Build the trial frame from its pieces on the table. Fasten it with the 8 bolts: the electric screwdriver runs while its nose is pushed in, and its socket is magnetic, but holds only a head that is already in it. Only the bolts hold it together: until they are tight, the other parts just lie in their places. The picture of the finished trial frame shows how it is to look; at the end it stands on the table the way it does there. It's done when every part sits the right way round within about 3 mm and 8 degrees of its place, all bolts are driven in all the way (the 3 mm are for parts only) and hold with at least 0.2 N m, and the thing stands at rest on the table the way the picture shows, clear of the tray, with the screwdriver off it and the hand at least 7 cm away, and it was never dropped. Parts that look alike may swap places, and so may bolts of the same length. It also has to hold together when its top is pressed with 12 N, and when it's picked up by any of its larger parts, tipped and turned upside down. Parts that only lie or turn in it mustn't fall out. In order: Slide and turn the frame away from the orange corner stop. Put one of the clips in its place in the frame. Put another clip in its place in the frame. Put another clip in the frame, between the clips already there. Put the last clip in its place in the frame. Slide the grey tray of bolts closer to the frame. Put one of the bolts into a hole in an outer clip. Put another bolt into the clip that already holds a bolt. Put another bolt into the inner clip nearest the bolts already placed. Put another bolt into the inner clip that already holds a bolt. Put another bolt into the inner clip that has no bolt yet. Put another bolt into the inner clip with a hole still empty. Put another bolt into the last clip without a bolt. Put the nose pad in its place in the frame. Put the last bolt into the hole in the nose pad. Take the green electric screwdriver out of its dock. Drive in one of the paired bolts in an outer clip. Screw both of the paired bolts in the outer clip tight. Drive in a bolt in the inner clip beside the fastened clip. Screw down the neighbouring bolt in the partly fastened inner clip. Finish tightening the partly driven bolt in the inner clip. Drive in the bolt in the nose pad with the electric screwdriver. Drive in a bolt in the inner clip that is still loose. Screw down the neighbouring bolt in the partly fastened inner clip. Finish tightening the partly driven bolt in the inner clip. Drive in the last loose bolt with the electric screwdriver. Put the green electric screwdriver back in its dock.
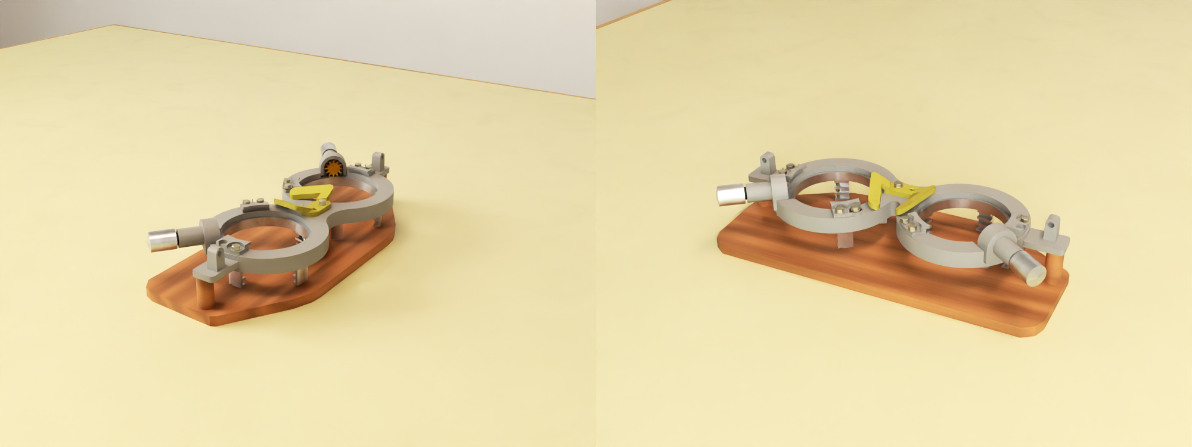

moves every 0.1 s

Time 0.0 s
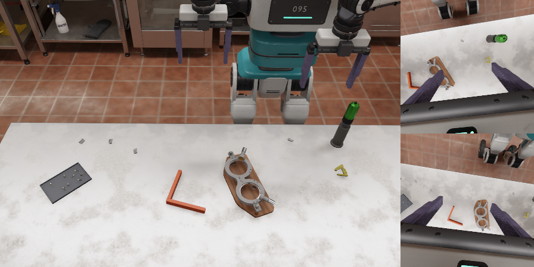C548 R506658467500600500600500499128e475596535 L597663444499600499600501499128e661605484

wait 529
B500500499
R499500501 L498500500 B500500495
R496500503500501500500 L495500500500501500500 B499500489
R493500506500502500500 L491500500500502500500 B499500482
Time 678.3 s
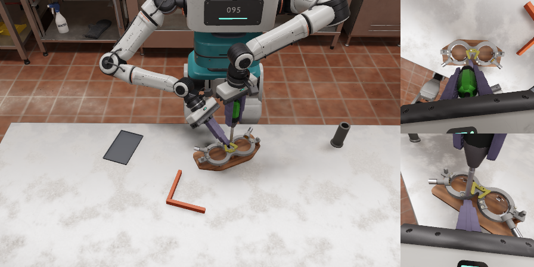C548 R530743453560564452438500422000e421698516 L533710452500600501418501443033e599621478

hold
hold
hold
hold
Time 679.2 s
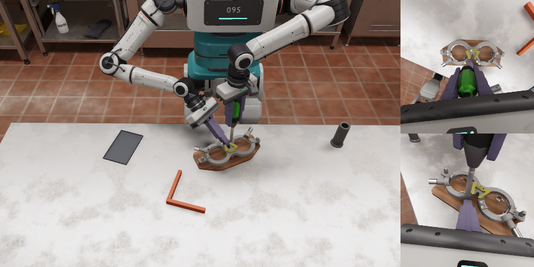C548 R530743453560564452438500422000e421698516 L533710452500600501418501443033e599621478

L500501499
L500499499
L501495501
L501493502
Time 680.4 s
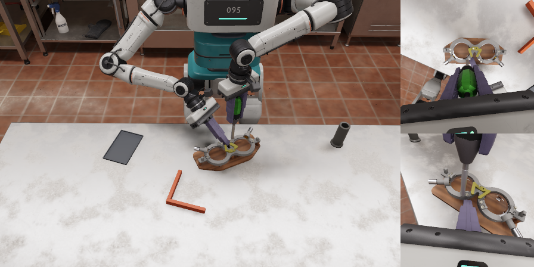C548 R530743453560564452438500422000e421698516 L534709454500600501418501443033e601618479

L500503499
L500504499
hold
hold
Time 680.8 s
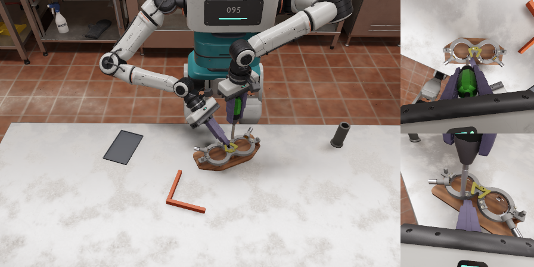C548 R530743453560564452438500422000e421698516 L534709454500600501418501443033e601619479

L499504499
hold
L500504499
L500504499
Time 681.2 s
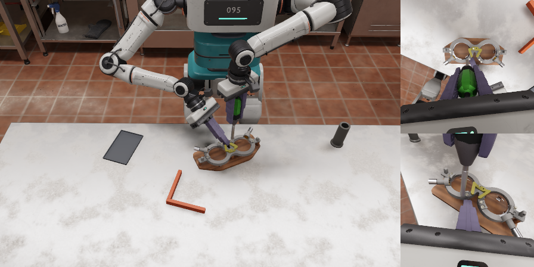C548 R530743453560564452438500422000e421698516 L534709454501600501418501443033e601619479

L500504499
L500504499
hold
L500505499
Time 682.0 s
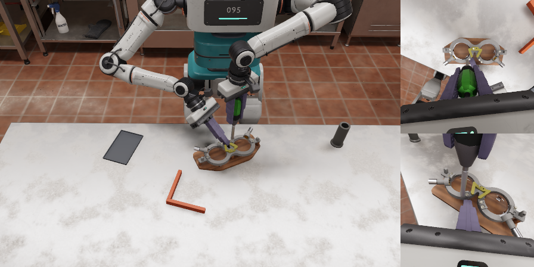C548 R530743453560564452438500422000e421698516 L534710454501600501418501443033e601619479

hold
hold
hold
hold
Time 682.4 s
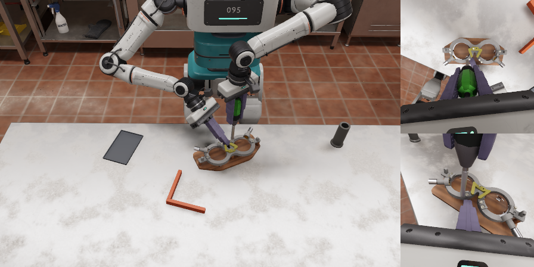C548 R530743453560564452438500422000e421698516 L534710454501600501418501443033e601619479

hold
hold
hold
hold
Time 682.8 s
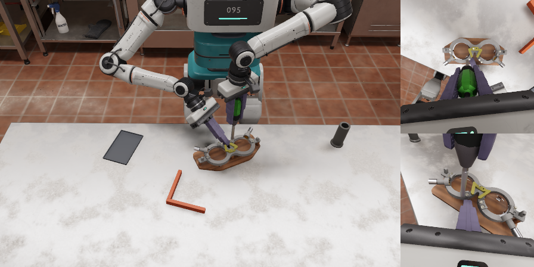C548 R530743453560564452438500422000e421698516 L534710454501600501418501443033e601619479

L500504499
hold
hold
hold
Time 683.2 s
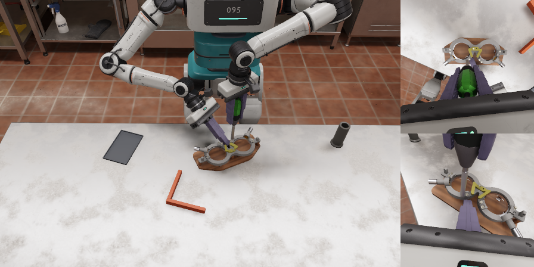C548 R530743453560564452438500422000e421698516 L534710455501600501418501443033e601619479

hold
hold
hold
hold
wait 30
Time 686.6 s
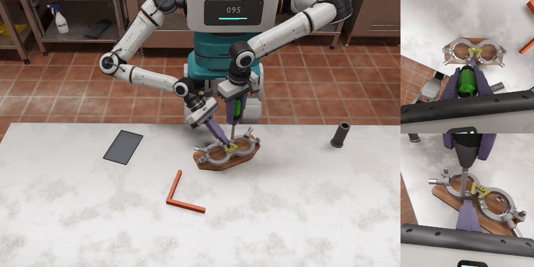C548 R530743453560564452438500422000e421698516 L534710455501600501418501443033e601619479

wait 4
L500503499
L500501499
L500498499
L500495499
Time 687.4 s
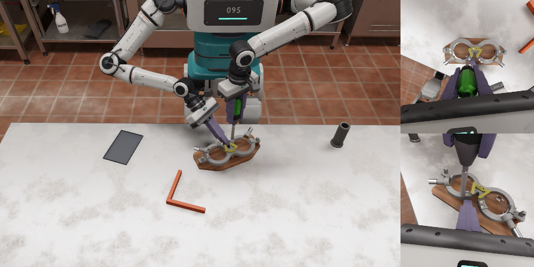C548 R530743453560564452438500422000e421698516 L534710455500600501418501443033e601619479

L500491498
L500487497
L501490493
L503494486
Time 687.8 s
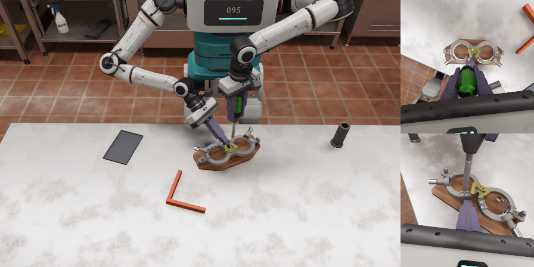C548 R530743453560564452438500422000e421698516 L535705452500600501418501443033e601617480

L504496480
L504497476
L503498478
L503499483
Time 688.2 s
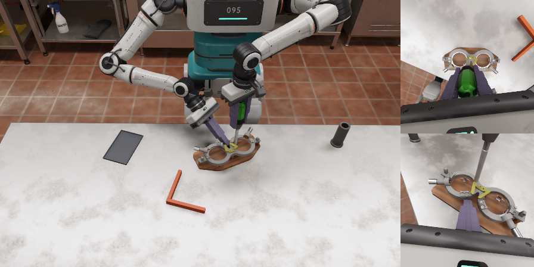C548 R530743453560564452438500422000e421698516 L536704443500600501418501443033e600620478

L502500489
hold
hold
hold
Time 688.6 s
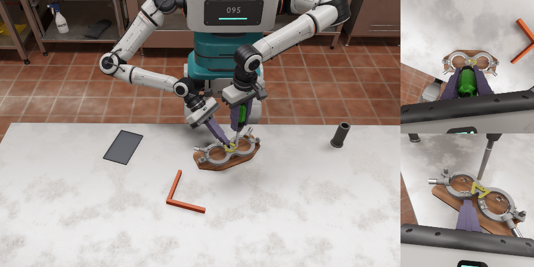C548 R530743453560564452438500422000e421698516 L537704441500600501418501443033e600621478

hold
hold
hold
hold
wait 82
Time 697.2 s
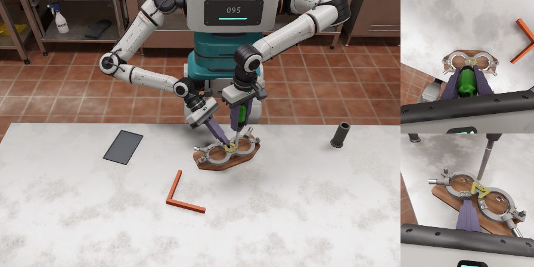C548 R530743453560564452438500422000e421698516 L537704441500600501418501443033e600621478

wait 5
L498501499
L496502498
L495503497
L495504497
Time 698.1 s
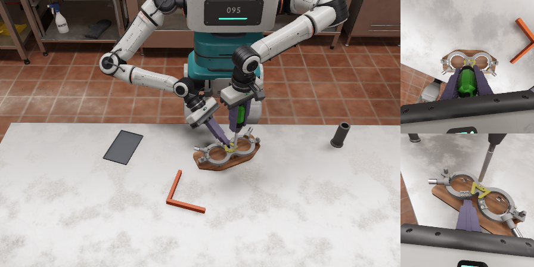C548 R530743453560564452438500422000e421698516 L535705441500600501418501443033e598622478

L497505498
L498504499
hold
hold
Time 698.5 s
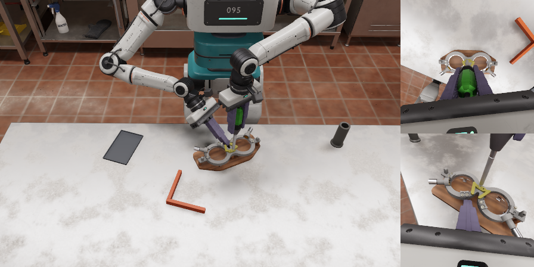C548 R530743453560564452438500422000e421698516 L534707441500600501418501443033e597622477

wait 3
L500500499
L500501500
L500502500
L500502500
hold
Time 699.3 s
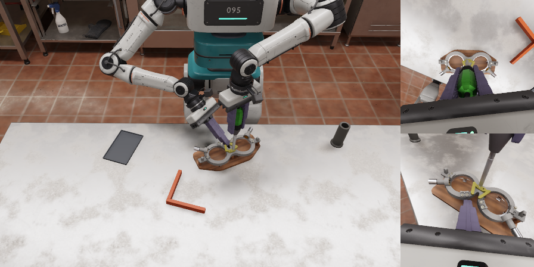C548 R530743453560564452438500422000e421698516 L534708441500600501418501443033e597623477

L500501499
hold
hold
hold
hold
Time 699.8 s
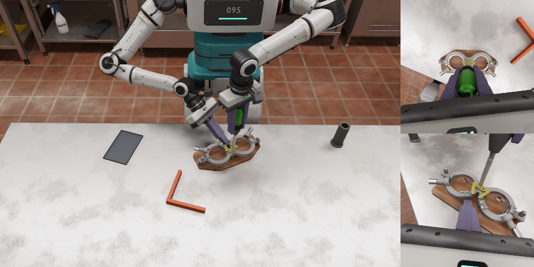C548 R530743453560564452438500422000e421698516 L534708441501600501418501443033e597623477

hold
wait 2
L500501498
hold
L500502499
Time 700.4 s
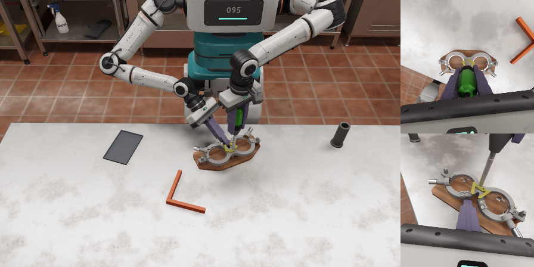C548 R530743453560564452438500422000e421698516 L534708441500600501418501443033e597623477

L500503499
L500504499
L500504499
L500504499
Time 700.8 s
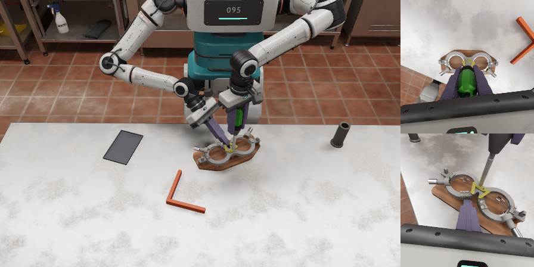C548 R530743453560564452438500422000e421698516 L534708441500600501418501443033e597623477

L500505499
hold
L500505499
hold
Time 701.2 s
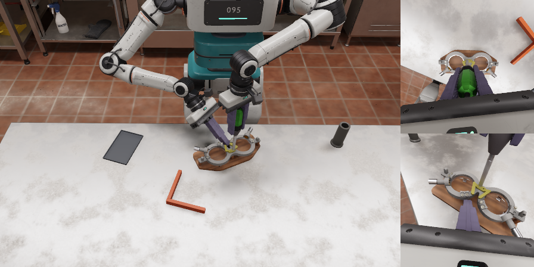C548 R530743453560564452438500422000e421698516 L534709441501600501418501443033e597623477

L500505499
L500504499
hold
L500505499
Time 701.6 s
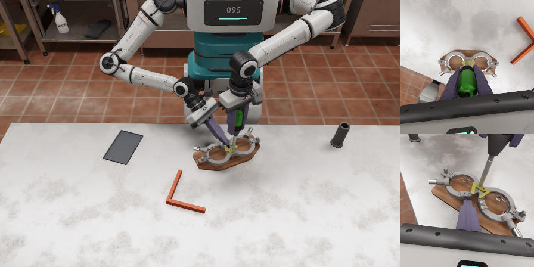C548 R530743453560564452438500422000e421698516 L534709441501600501418501443033e597623477

hold
hold
hold
hold
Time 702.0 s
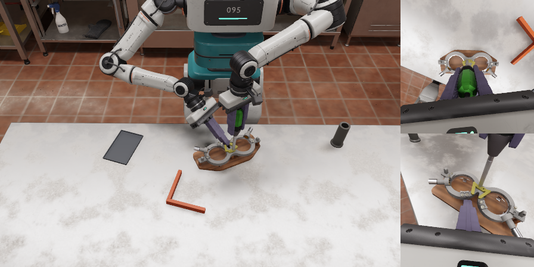C548 R530743453560564452438500422000e421698516 L534709441500600501418501443033e597624477

hold
hold
hold
hold
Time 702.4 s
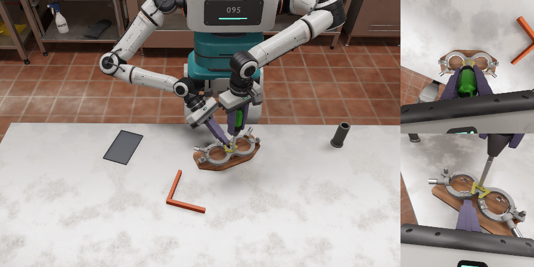C548 R530743453560564452438500422000e421698516 L534709441500600501418501443033e597624477

hold
hold
hold
L500504499
